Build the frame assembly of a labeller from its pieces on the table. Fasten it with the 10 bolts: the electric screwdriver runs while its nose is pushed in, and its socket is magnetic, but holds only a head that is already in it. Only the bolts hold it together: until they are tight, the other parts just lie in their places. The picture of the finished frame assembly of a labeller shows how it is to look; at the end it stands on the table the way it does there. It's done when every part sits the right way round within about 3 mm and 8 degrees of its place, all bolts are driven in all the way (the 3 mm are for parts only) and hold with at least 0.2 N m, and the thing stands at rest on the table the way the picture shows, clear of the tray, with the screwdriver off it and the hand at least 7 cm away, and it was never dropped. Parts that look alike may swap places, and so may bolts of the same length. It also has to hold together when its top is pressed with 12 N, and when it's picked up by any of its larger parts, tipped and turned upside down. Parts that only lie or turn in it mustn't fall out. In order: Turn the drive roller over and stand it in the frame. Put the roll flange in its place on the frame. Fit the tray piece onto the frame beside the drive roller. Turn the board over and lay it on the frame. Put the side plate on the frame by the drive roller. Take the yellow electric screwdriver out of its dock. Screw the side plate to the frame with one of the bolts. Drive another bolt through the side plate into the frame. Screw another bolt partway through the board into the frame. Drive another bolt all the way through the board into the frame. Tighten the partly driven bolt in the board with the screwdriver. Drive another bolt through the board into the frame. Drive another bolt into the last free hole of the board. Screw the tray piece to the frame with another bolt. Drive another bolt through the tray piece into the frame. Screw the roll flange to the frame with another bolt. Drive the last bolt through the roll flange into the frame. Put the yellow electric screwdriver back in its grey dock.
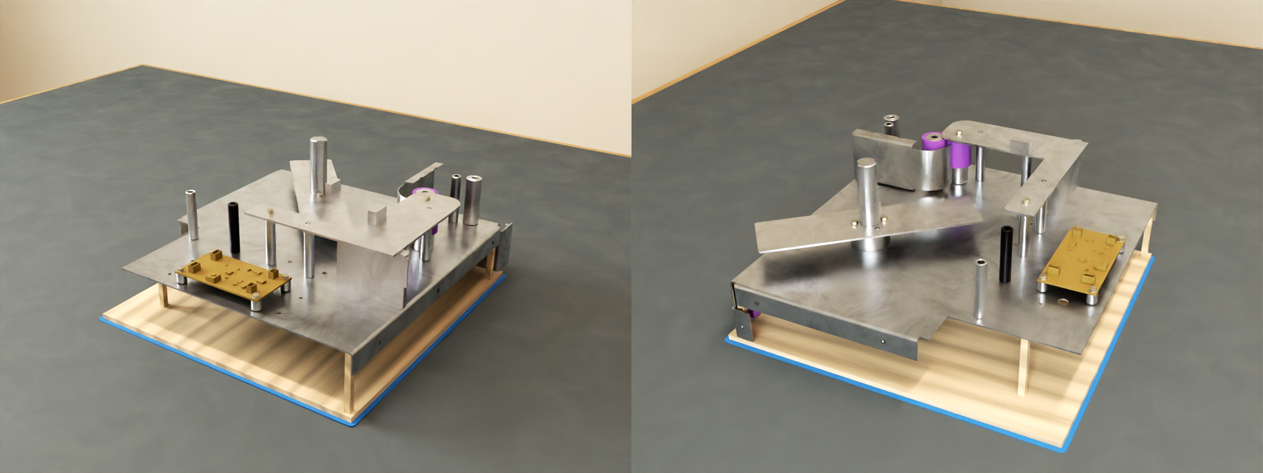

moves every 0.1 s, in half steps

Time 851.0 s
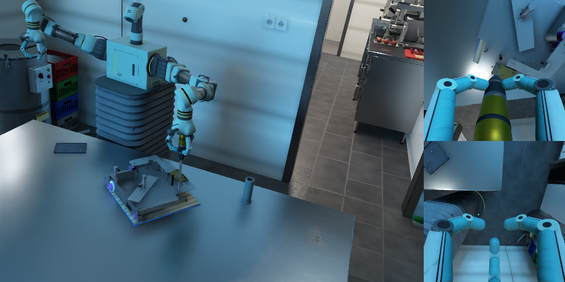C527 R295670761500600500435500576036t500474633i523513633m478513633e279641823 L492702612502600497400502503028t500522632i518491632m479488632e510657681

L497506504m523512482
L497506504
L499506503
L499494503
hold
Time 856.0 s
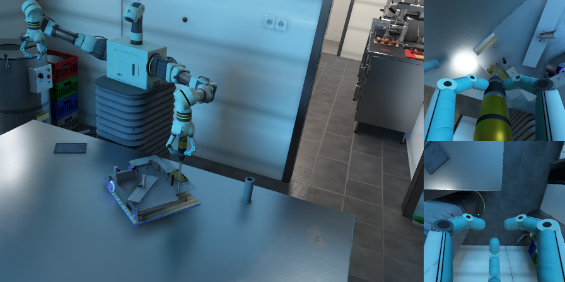C527 R295670761500600500435500576036t500474633i523513633m478513633e279641823 L492704613504600497412502452028t500522632i518491632m479488632e510659681

L497498499502464499500
L499498498500464500500
L502498499501466502500
L504498498499466503500
L504496500498466501500
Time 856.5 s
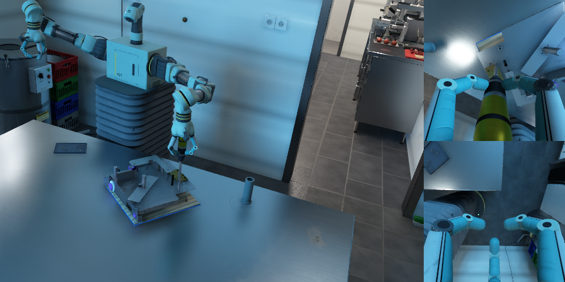C527 R295670761500600500435500576036t500474633i523513633m478513633e279641823 L492704612504600499427503432028t500522632i518491632m479488632e508659679

L505498502498466501500
L506498503498466501500
L505498504498466501500
L504498507499466498500
L502498508499466498500
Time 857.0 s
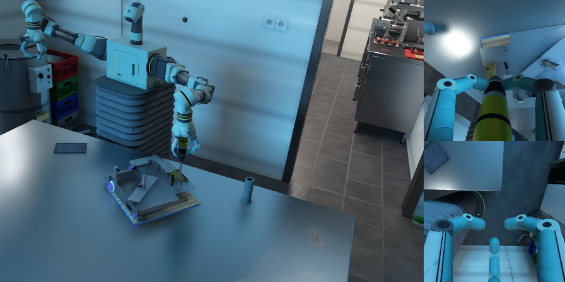C527 R295670761500600500435500576036t500474633i523513633m478513633e279641823 L493704612504600500446502416028t500522632i517491632m479488632e508659679

L499498507499464498500
L500498504500470500500
L499498503
L498498501
hold
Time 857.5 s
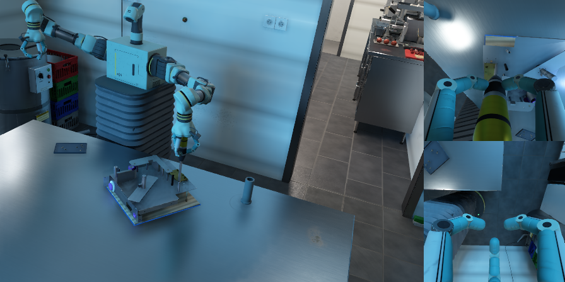C527 R295670761500600500435500576036t500474633i523513633m478513633e279641823 L493704613504600501462502407028t500522632i517491632m479488632e508659679

L498498501499500498500
hold
hold
hold
Le498478501
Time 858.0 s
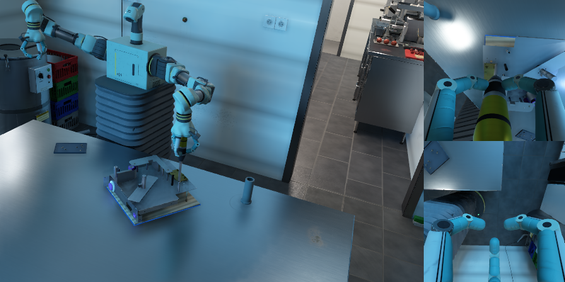C527 R295670761500600500435500576036t500474633i523513633m478513633e279641823 L492704613504600501463502407028t500522632i518491632m479488632e508659679

hold
hold
hold
hold
hold
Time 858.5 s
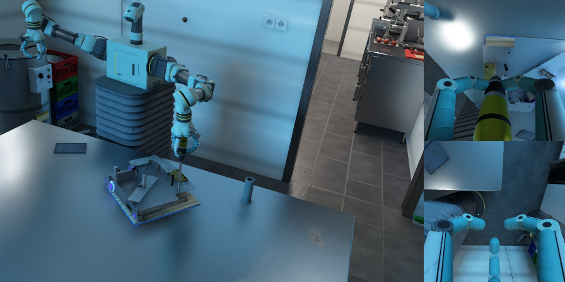C527 R295670761500600500435500576036t500474633i523513633m478513633e279641823 L492704613504600501463502407028t500522632i518491632m479488632e508656679

hold
hold
hold
hold
hold
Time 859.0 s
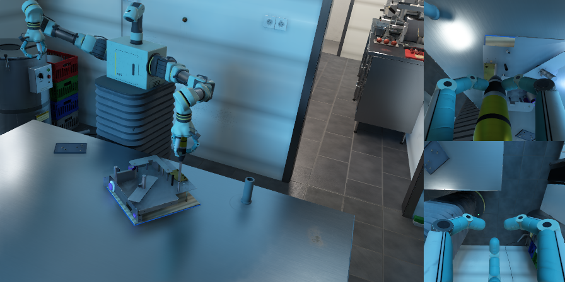C527 R295670761500600500435500576036t500474633i523513633m478513633e279641823 L492704613504600501463502407028t500522632i518491632m479488632e508656680

hold
hold
hold
hold
hold
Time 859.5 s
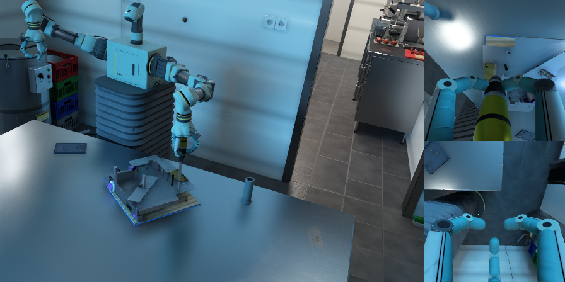C527 R295670761500600500435500576036t500474633i523513633m478513633e279641823 L492704613504600501463502407028t500522632i518491632m479488632e508656680

Li479511481
hold
hold
Lm523512483
hold
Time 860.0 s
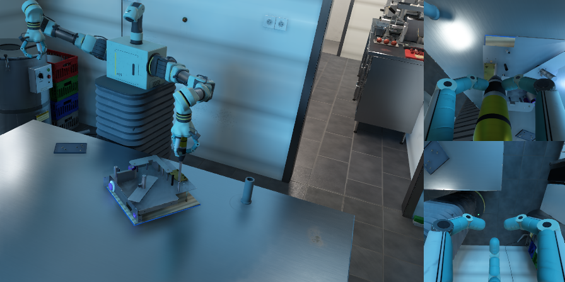C527 R295670761500600500435500576036t500474633i523513633m478513633e279641823 L492704613504600501463502407028t500522632i518491632m479488632e508656680

hold
hold
hold
hold
hold
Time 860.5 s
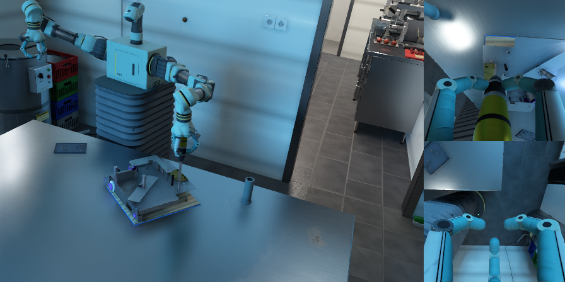C527 R295670761500600500435500576036t500474633i523513633m478513633e279641823 L492704613504600501463502407028t500522632i518491632m479488632e508656680

hold
hold
hold
hold
hold
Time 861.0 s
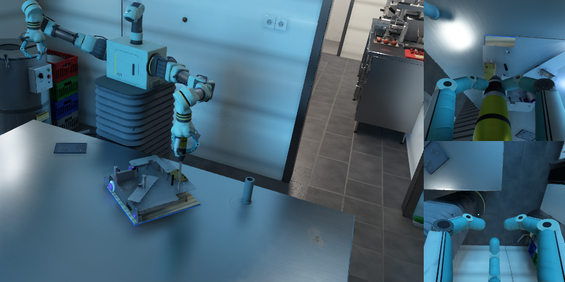C527 R295670761500600500435500576036t500474633i523513633m478513633e279641823 L492704613504600501463502407028t500522632i518491632m479488632e508656680

Li478511481
hold
hold
hold
hold
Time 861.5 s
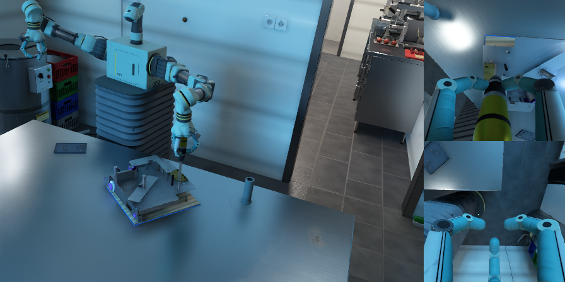C527 R295670761500600500435500576036t500474633i523513633m478513633e279641823 L492704613504600501463502407028t500522632i518491632m479488632e508656680

hold
hold
hold
hold
hold
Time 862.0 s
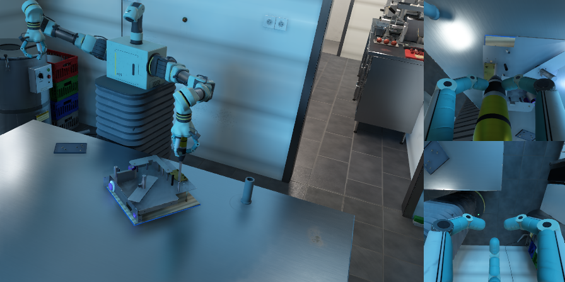C527 R295670761500600500435500576036t500474633i523513633m478513633e279641823 L492704613504600501463502407028t500522632i518491632m479488632e508656680

hold
hold
hold
hold
hold
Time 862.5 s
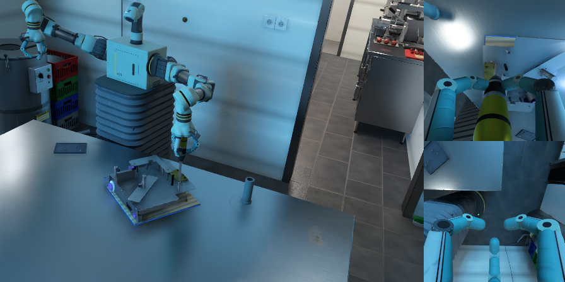C527 R295670761500600500435500576036t500474633i523513633m478513633e279641823 L492704613504600501463502407028t500522632i518491632m479488632e508656680

hold
hold
hold
hold
L501502502
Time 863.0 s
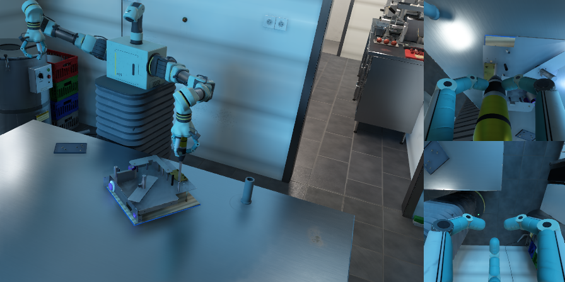C527 R295670761500600500435500576036t500474633i523513633m478513633e279641823 L492704613504600501463502407028t500522632i518491632m479488632e508656680

L501512502
L501520502
L501526502
L503526501
L503530501t500485489i478512482m522513482
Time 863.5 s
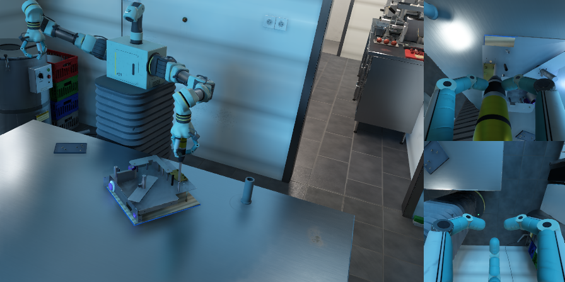C527 R294670762501600500435500576036t500474633i523513633m478513633e279641823 L492705613504600500463501407029t500522632i518491632m479487632e508657680

L504532500
Lt500485490
L506532499
hold
L506532499
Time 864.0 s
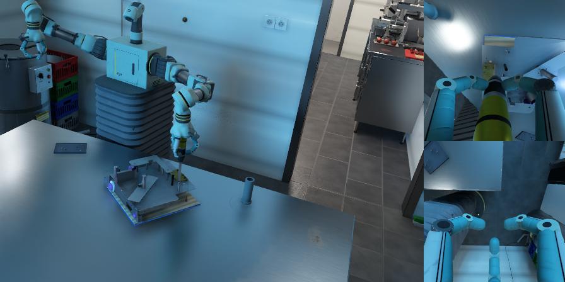C527 R294670762501600500435500576036t500474633i523513633m478513633e279641822 L492705613505600499463501407029t500522632i518491631m479487632e508658679

hold
L506532499
hold
hold
hold
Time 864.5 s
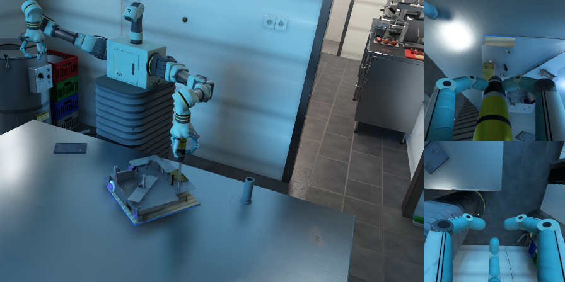C527 R294670762501600500435500576036t500474633i523513633m478513633e279641822 L492705613505600500463501407029t500522632i518491631m479487632e508658679

L506532499
hold
hold
hold
hold
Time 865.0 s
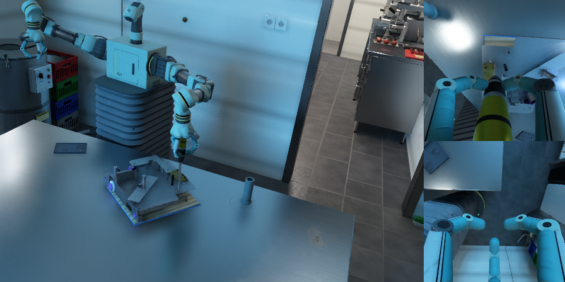C527 R294670762501600500435500576036t500474633i523513633m478513633e279641822 L492705613505600500463501407029t500522632i518491631m479487632e508658679

hold
L506532499
hold
hold
hold
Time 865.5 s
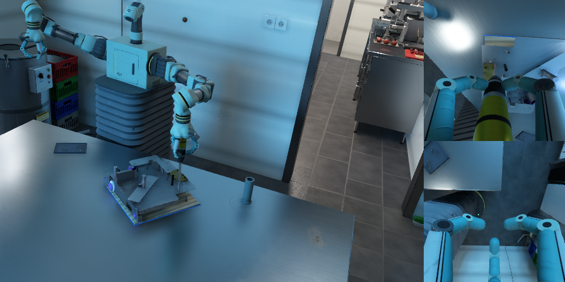C527 R294670762501600500435500576036t500474633i523513633m478513633e279641822 L492705613505600500463501407029t500522632i518491631m479487632e508658679

hold
L507532501
hold
hold
L506532499
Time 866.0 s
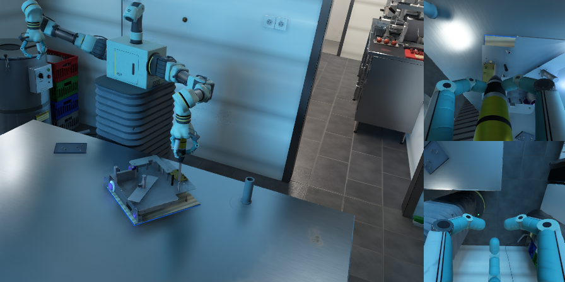C527 R294670762501600500435500576036t500474633i523513633m478513633e279641822 L492706613504600500463501407029t500522631i515487631m476492632e508658679

hold
hold
L506532499
hold
hold
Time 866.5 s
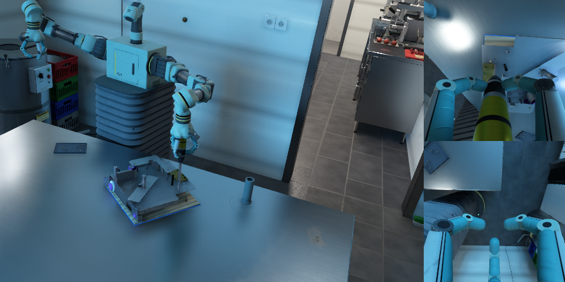C527 R294670762501600500435500576036t500474633i523513633m478513633e279641822 L492706613504600500463501407029t500522631i517488632m478490632e508658679

hold
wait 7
Le505498504
hold
hold
hold
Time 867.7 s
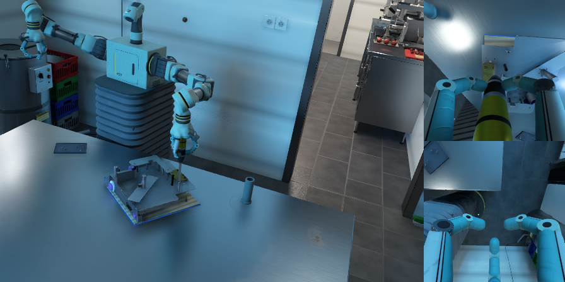C527 R294670762501600500435500576036t500474633i523513633m478513633e279641822 L492706613504600500463501407029t500522631i517488632m478490632e508656679

hold
hold
hold
hold
hold
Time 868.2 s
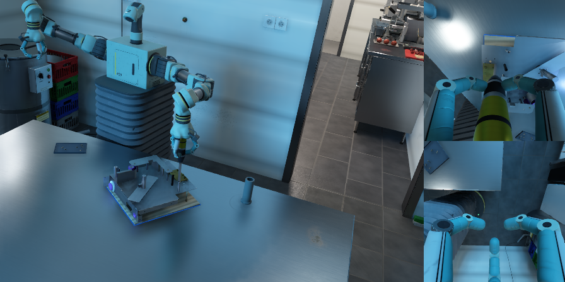C527 R294670762501600500435500576036t500474633i523513633m478513633e279641822 L492706613504600500463501407028t500522631i517488632m478490632e508656679

hold
hold
hold
hold
hold
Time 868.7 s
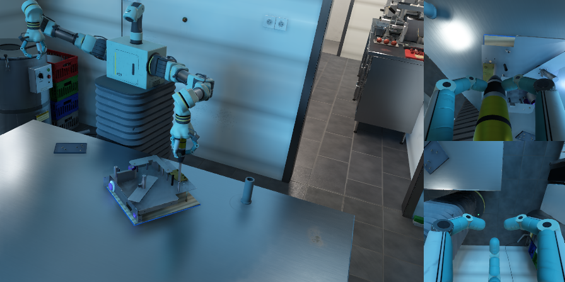C527 R294670762501600500435500576036t500474633i523513633m478513633e279641822 L492706613504600500463501407028t500522631i517489632m478490632e508656679

hold
hold
hold
hold
hold
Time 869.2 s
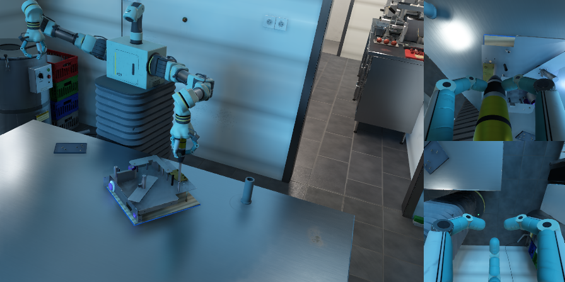C527 R294670762501600500435500576036t500474633i523513633m478513633e279641822 L492706613504600500463501407028t500522631i517489632m478490632e508656679

hold
hold
hold
hold
hold
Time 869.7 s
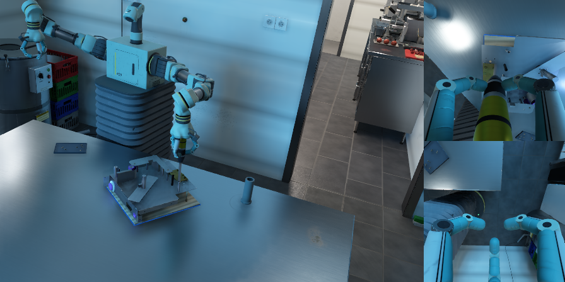C527 R294670762501600500435500576036t500474633i523513633m478513633e279641822 L492706613504600500463501407028t500522631i517489632m478490632e508656679

hold
hold
hold
hold
hold
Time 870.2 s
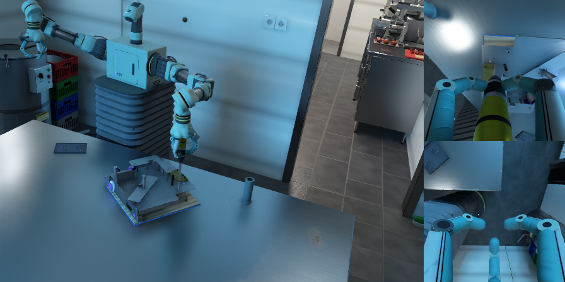C527 R294670762501600500435500576036t500474633i523513633m478513633e279641822 L492706613504600500463501407028t500522631i517489632m478490632e508656679

hold
hold
hold
hold
hold
hold
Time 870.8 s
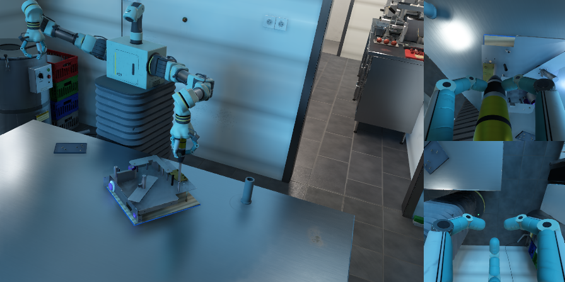C527 R294670762501600500435500576036t500474633i523513633m478513633e279641822 L492706613504600500463501407028t500522631i517489632m478490632e508656679

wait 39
L506530499
L506524499
L506516499
L507506501
L507494501
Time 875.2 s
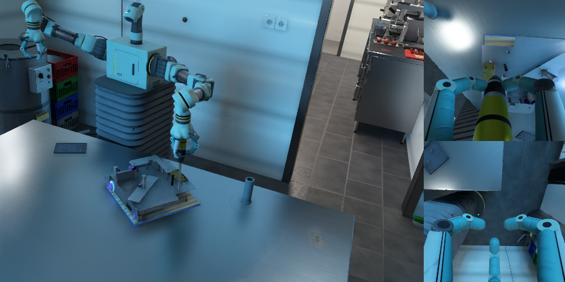C527 R294670762501600500435500576036t500474633i523513633m478513633e279641822 L492705613504600500463502407028t500522631i517489632m478490632e508656679

L505480502
L504460503
L502442504
L492416506
L480406513
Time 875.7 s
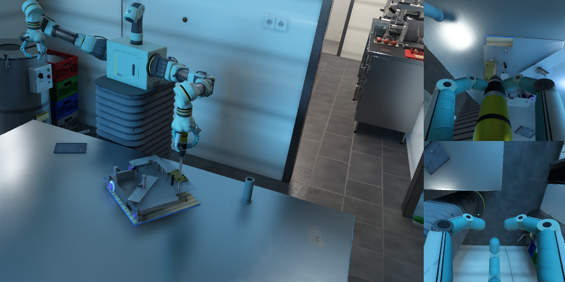C527 R295669761500600500435500576036t500474633i523513633m478513633e279641823 L493698612504600501463502407028t500522632i517489632m478490632e507651680

L453420527500502500500
L429442542500504500500
L404464555500506500500
L392476561500506500500i479512481
L385484565500506500500
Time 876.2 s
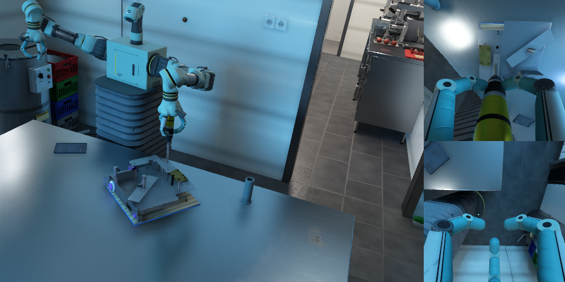C527 R295669761500600500435500576036t500474633i523513633m478513633e279641823 L475686622505600500460502409028t500522632i517489632m478490632e507646681

L383488566501506502500
L383492566501506502500
L385496565501506502500
L386500567501506502500
L386506567501508502500
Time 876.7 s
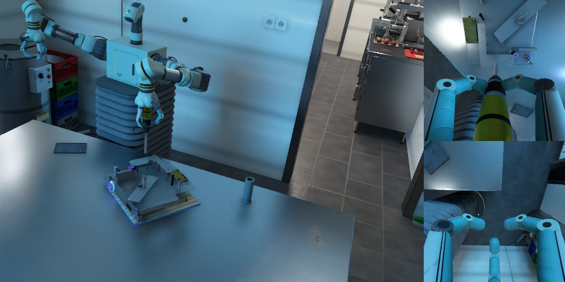C527 R295670761500600500435500576036t500474633i523513633m478513633e279641823 L451686635504600500456502410028t500522632i517489632m478490632e502646678

L387512564
L387520564500506500500
L389524563500506500500
L389526563501508502500e425530469
L390526562
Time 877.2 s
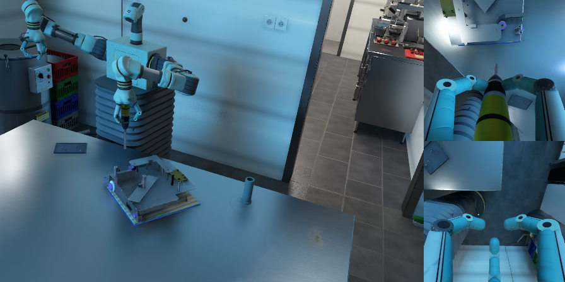C527 R295670761500600500435500576036t500474633i523513633m478513633e279641823 L427691648504600500451502413028t500522632i517489632m478490632e490650672

L390528562501506502500m523511483
L390528562499506503500
L389528563498506501500
L389528563500506500500
L389528563501506502500
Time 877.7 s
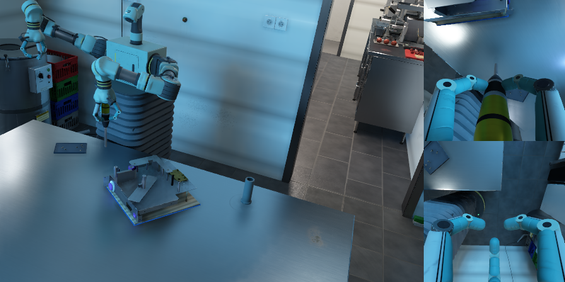C527 R294670761500600500435500576036t500474633i523513633m478513633e279641823 L405697659504600499448501415028t500522632i517489632m478490632e471655667

L390528562501506502500
L390530562501506502500m522512483e389534499
L389530560500508500500
L390530562
L390530562499506503500
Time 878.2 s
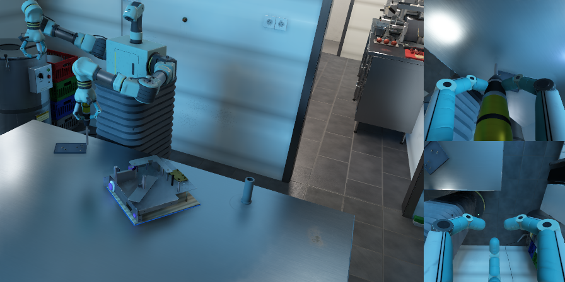C527 R294670761500600500435500576036t500474633i523513633m478513633e279641823 L379705673504600499444502417028t500522632i517489632m478490632e447661667

L391530564499506503500
L391528564499508503500i479512482
L392530561
L394528560499506503500
L399526557499506503500
